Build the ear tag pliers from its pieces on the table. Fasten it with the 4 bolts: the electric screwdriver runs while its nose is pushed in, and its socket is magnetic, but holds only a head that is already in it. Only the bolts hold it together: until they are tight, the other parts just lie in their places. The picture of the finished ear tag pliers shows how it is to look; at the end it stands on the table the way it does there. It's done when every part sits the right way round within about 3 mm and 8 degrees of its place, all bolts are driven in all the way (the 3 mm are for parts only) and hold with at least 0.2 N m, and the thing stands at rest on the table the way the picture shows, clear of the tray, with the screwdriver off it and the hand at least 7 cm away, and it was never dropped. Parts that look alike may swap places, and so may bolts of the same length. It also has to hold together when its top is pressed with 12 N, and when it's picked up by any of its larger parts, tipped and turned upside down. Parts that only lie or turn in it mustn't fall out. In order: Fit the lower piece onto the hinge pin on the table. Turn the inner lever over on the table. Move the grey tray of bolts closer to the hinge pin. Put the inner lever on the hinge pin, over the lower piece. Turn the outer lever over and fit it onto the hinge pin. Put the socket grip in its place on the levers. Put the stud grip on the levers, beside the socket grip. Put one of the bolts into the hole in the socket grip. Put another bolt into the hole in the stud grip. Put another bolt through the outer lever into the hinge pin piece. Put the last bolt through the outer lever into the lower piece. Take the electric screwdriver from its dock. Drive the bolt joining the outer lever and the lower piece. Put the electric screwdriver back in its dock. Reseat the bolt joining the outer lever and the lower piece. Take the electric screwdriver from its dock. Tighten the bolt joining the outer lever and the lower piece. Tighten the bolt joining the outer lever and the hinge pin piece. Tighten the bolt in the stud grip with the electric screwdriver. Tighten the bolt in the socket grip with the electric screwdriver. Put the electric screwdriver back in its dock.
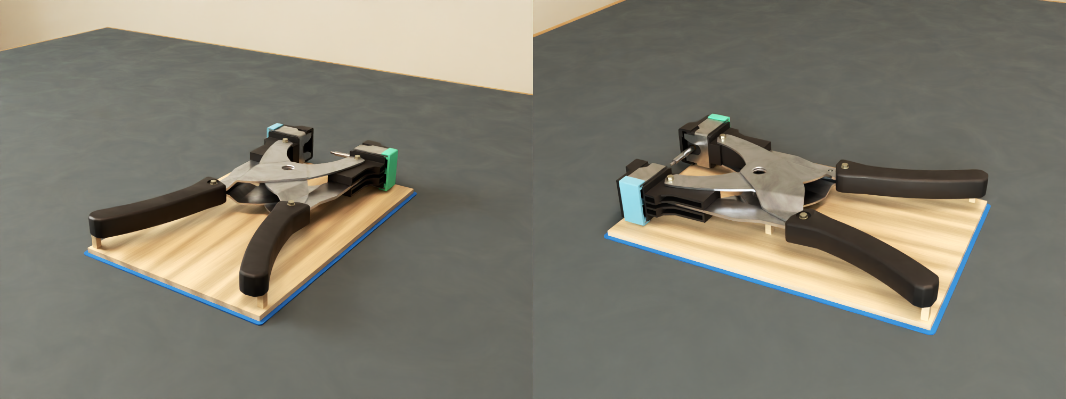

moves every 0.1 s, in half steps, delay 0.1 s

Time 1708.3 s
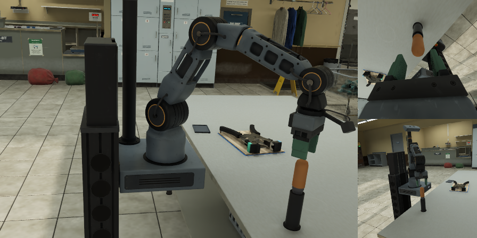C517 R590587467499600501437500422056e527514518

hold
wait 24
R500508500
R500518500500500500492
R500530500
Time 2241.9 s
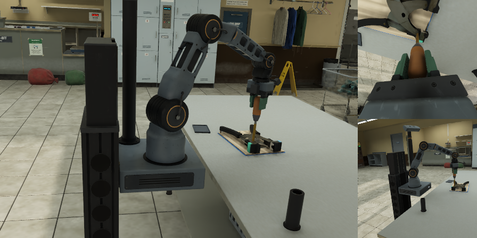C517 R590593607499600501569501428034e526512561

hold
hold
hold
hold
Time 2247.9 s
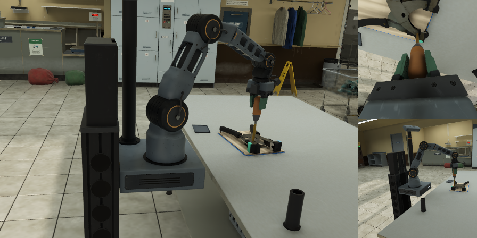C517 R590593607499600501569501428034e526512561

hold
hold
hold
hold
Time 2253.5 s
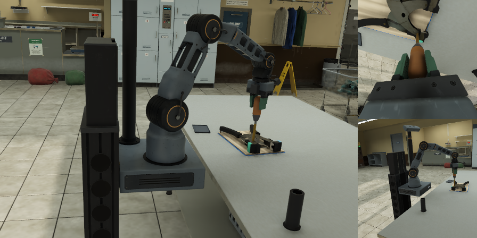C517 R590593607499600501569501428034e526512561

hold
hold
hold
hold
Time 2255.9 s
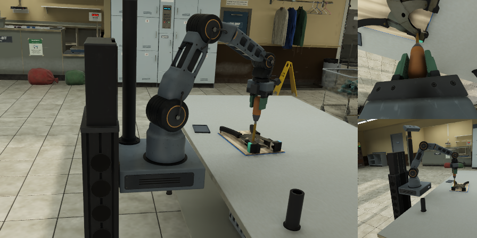C517 R590593607499600501569501428034e526512561

hold
hold
hold
hold
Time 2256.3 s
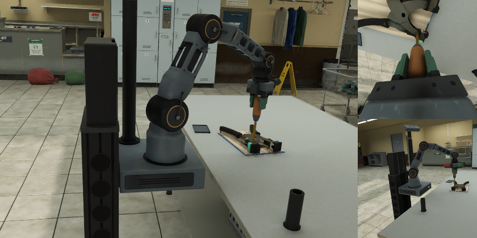C517 R590593607499600501569501428034e526512561

hold
hold
hold
hold
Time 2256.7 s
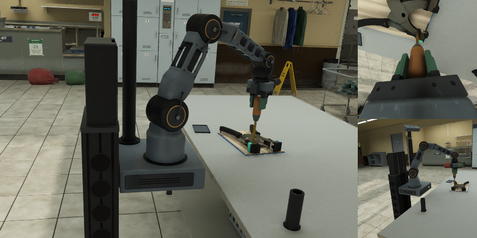C517 R590593607499600501569501428034e526512561

hold
hold
hold
hold
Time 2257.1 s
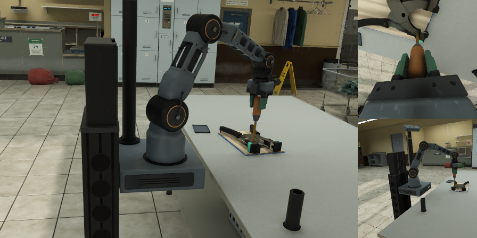C517 R590593607499600501569501428034e526512561

hold
hold
hold
hold
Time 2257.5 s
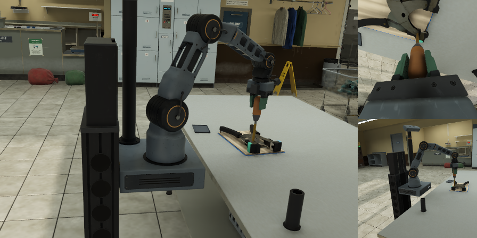C517 R590593607499600501569501428034e526512561

hold
hold
hold
hold
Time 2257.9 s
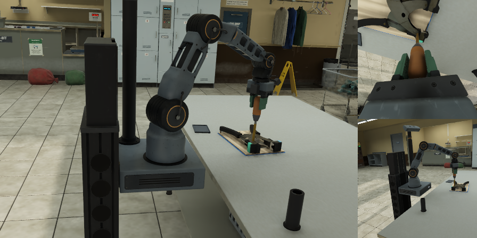C517 R590593607499600501569501428034e526512561

hold
hold
hold
hold
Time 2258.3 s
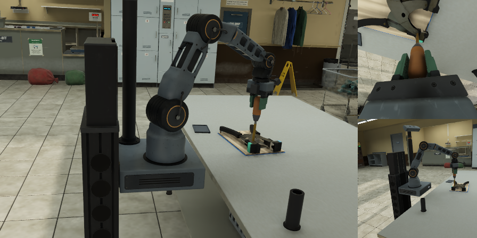C517 R590593607499600501569501428034e526512561

hold
hold
hold
hold
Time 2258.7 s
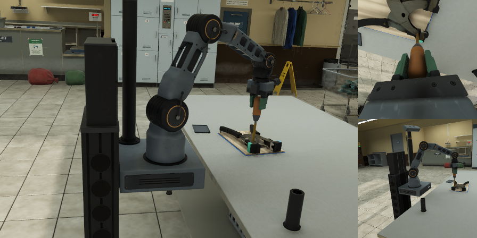C517 R590593607499600501569501428034e526512561

hold
hold
hold
hold
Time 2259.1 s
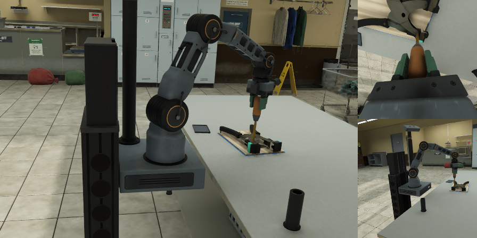C517 R590593607499600501569501428034e526512561

hold
hold
hold
hold
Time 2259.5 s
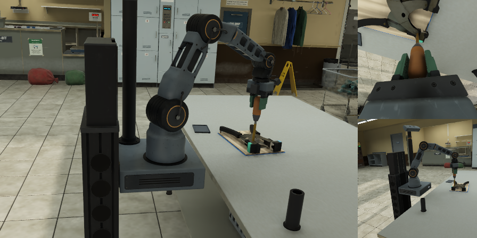C517 R590593607499600501569501428034e526512561

hold
hold
hold
hold
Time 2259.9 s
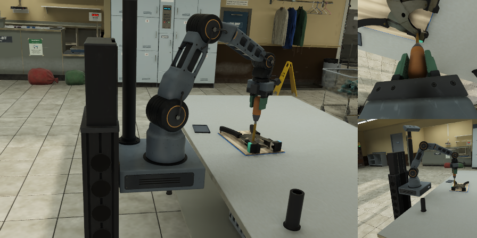C517 R590593607499600501569501428034e526512561

hold
hold
hold
hold
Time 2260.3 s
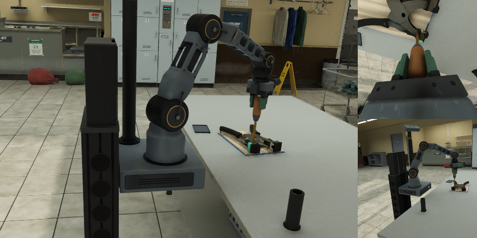C517 R590593607499600501569501428034e526512561

hold
hold
hold
hold
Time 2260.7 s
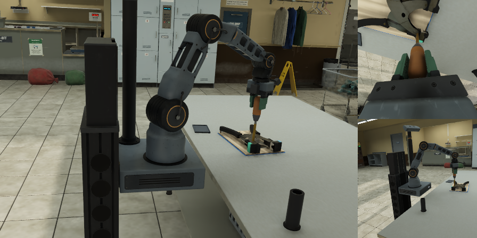C517 R590593607499600501569501428034e526512561

hold
hold
hold
hold
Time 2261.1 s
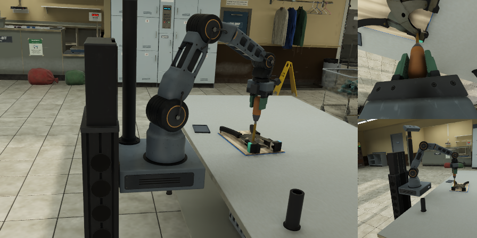C517 R590593607499600501569501428034e526512561

hold
hold
hold
hold
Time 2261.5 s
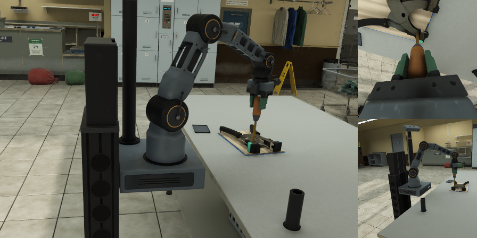C517 R590593607499600501569501428034e526512561

hold
hold
hold
hold
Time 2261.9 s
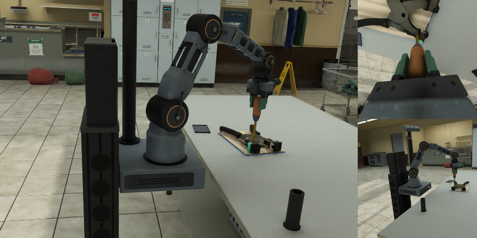C517 R590593607499600501569501428034e526512561

hold
hold
hold
hold
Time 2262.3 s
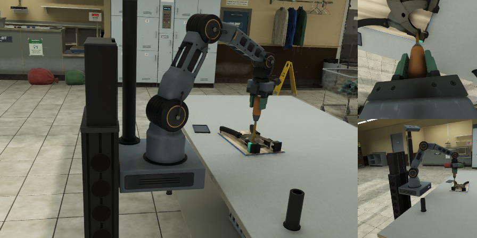C517 R590593607499600501569501428034e526512561

hold
hold
hold
hold
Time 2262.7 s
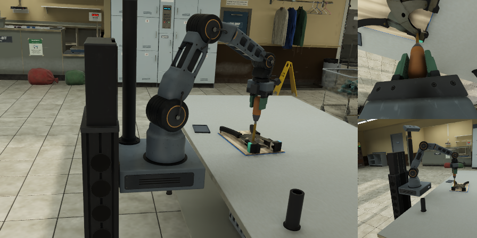C517 R590593607499600501569501428034e526512561

hold
hold
hold
hold
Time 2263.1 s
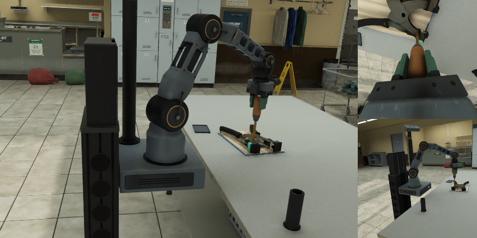C517 R590593607499600501569501428034e526512561

hold
hold
hold
hold
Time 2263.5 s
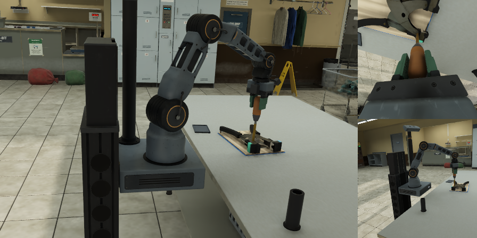C517 R590593607499600501569501428034e526512561

hold
hold
hold
hold
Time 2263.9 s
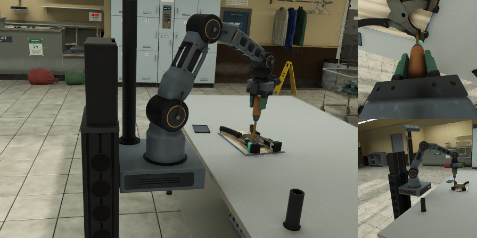C517 R590593607499600501569501428034e526512561

hold
hold
hold
hold
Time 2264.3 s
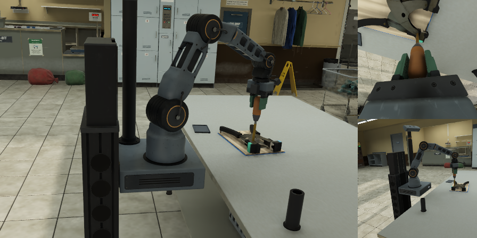C517 R590593607499600501569501428034e526512561

hold
hold
hold
hold
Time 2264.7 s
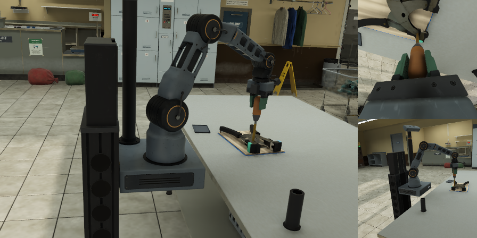C517 R590593607500600501569501428034e526512561

hold
hold
hold
hold
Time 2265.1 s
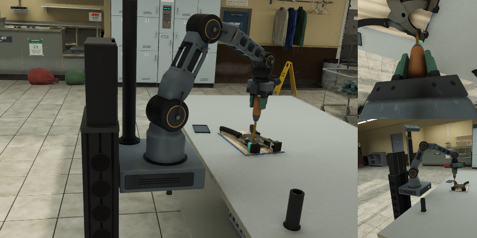C517 R590593607500600501569501428034e526512561

hold
hold
hold
hold
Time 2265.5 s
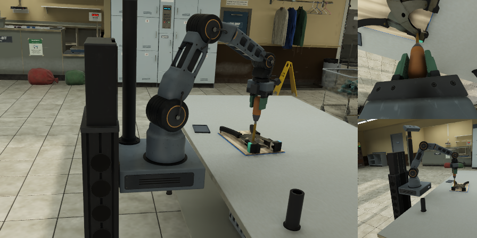C517 R590593607500600501569501428034e526512561

hold
hold
hold
hold
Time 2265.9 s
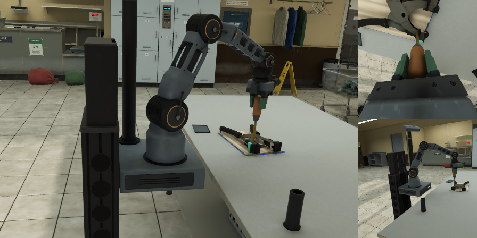C517 R590593607500600501569501428034e526512561

hold
hold
hold
hold
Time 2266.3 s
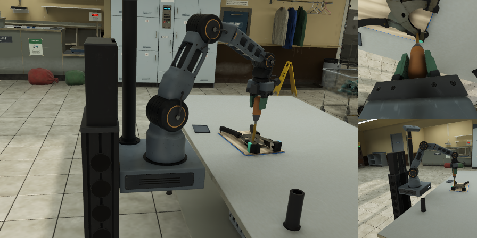C517 R590593607500600501569501428034e526512561

hold
hold
hold
hold
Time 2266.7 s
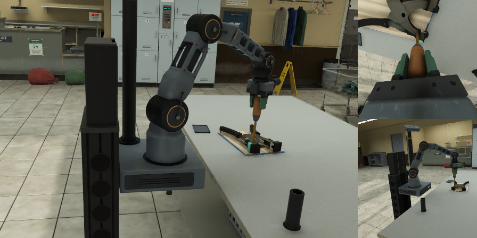C517 R590593607500600501569501428034e526512561

hold
hold
hold
hold
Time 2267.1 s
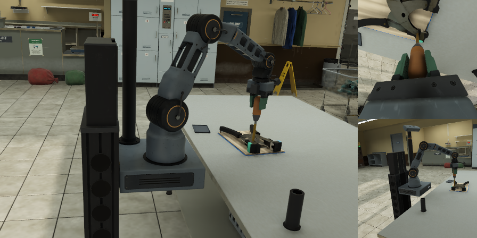C517 R590593607500600501569501428034e526512561

hold
hold
hold
hold
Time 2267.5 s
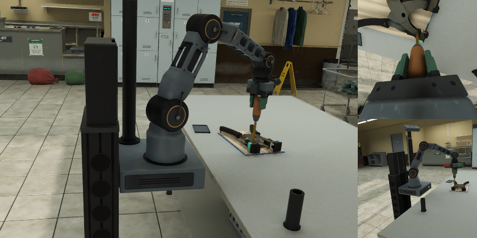C517 R590593607500600501569501428034e526512561

hold
hold
hold
hold
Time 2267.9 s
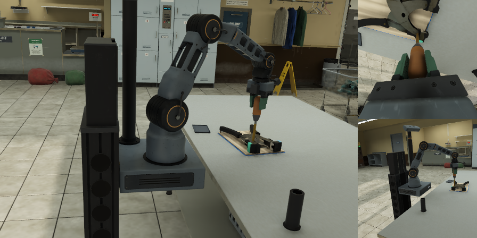C517 R590593607500600501569501428034e526512561

hold
hold
hold
hold
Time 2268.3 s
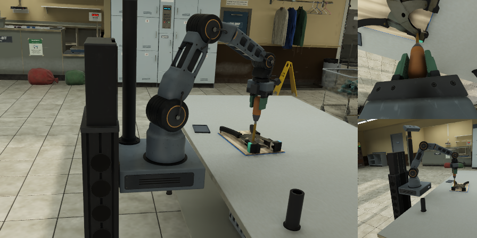C517 R590593607500600501569501428034e526512561

hold
hold
hold
hold
